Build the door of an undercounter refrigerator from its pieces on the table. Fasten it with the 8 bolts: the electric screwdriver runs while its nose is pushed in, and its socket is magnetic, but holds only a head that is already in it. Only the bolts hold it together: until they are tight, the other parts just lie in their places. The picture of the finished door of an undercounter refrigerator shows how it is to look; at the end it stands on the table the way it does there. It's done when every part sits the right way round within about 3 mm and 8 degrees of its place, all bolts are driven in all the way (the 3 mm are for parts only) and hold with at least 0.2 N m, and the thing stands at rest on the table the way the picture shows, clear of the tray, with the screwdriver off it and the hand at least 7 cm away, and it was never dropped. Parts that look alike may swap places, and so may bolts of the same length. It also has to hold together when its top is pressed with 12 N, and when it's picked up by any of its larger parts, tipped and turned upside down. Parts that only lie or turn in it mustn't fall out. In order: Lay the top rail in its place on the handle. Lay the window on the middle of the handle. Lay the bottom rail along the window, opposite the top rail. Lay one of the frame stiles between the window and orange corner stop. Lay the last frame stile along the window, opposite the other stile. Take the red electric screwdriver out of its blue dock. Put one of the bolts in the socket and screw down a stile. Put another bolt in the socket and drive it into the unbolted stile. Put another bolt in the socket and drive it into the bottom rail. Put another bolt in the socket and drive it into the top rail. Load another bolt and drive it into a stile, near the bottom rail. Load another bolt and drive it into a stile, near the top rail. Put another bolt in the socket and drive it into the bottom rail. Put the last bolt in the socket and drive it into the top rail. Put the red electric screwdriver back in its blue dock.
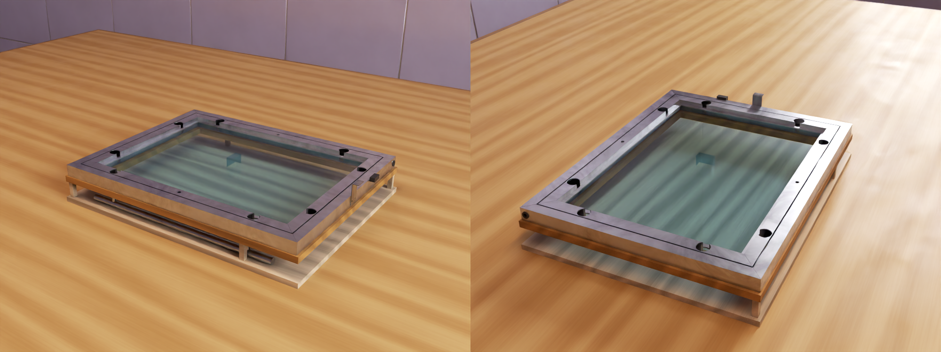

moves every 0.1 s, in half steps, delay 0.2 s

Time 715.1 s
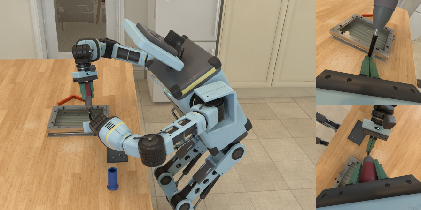C529 R427707632514594468438483423034e437677721 L431740621469557576593500538001e504703526

hold
hold
hold
hold
hold
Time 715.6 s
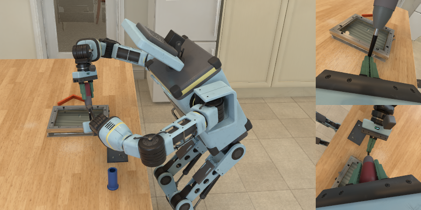C529 R427707632514594468438483423034e437677721 L431740621469557576593500538001e504703526

hold
hold
hold
hold
L500500500500500500514
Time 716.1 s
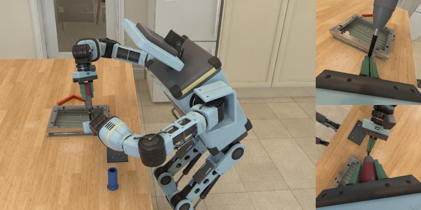C529 R427707632514594468438483423034e437677721 L431740621469557576593500538001e504703526

L500502500500500500508
hold
hold
R499494502
R499488504
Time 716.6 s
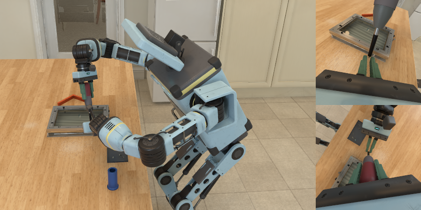C529 R427707632514594467438483424034e437677721 L431740621469557576593500538009e504703526

R498484506
R492482507502500501500 L503500500500498497500
R483478509503500502500 L505500496500494490500
R470480509508500503500 L509502492499486479500
R454484510512500504500e499478479 L514502485496476469500
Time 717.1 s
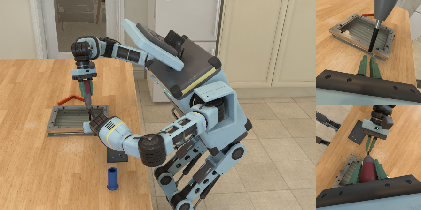C529 R426704633513594468438483423034e437676721 L432740621469558575592498539009e504703526

R437494509515500507500 L520504480495466458500
R424504509517500508500 L527506475493456447500
R417514509520500510500 L532510472494446439500
R413522508523500510500 L535512471492438438500e495428506
R418526507521502509500 L536514470488434440500
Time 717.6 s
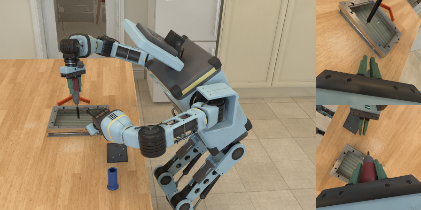C529 R410702636509598481439490421034e436671714 L437741616472572564569469565009e503691525

R427530509517502508500 L536514470487432442500
R441532507514500508500e498498463 L536514470488428447500
R456534504511500506500 L538516471484424452500
R472532501506500505500 L538516471482424458500
R486536505 L537522468481422460500
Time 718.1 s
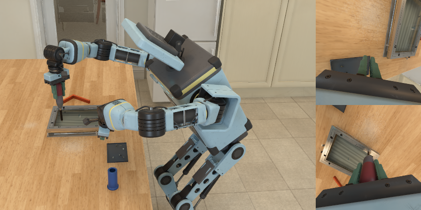C529 R390710638501600497439499421034e435671700 L446745607482590540495459591009e502674528

R494522501502498501500 L536516467479420466500
R501512498 L538518471478422470500
R504506498 L534522473479428478500
L530526475481440482500
L522526482484454488500
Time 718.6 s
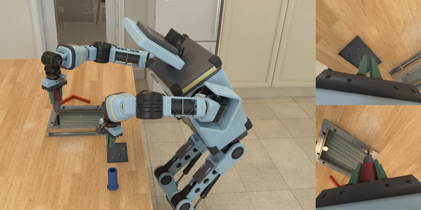C529 R388717638500600500439500420034e434674698 L456751599494599512425487565009e500662536

L513524487489468491500e490496523
L508522493494482495500
L504518498
L500508500500498500500
hold
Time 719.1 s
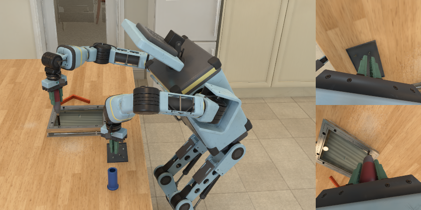C529 R388717638500600500439500421034e434675698 L460757595500600500408500538009e497660542

L500502500
hold
R500498500
hold
hold
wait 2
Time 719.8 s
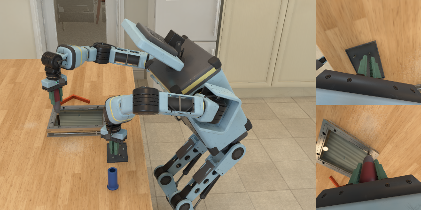C529 R388717638500600500439500420034e434675698 L460758595500600500407500538009e496660542

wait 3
R500500500
R500504500
R500506500
R500504500
R500504500
R500504500
R498504499
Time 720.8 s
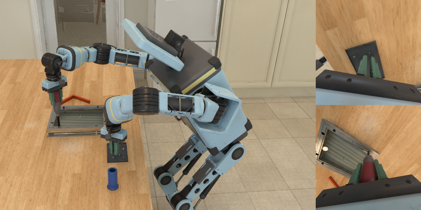C529 R387719638500600500439500420034e434676698 L460758595500600500407500538009e496660542

R498504499
R500502500
R500498500
hold
hold
hold
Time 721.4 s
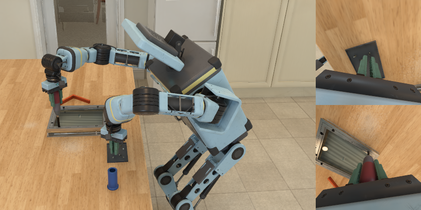C529 R387720638500600500439500420034e434676698 L460758595500600500407500538009e496660542

hold
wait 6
R503498500
hold
hold
hold
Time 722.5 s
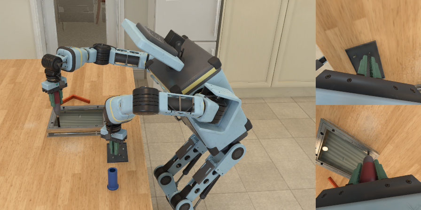C529 R387720638500600500439500420034e434676698 L460758595500600500407500538009e496660542

R499500502
hold
R500502500
R500504500
R500504500
R500504500
R500506500
